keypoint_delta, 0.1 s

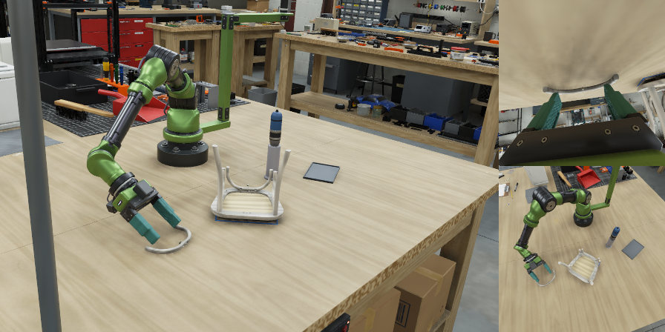R -163 566 1029, 73 60 -32, 40 0 92, 80. Camera 596, 2 36 93, 100 -6 0

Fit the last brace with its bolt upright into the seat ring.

R500508500
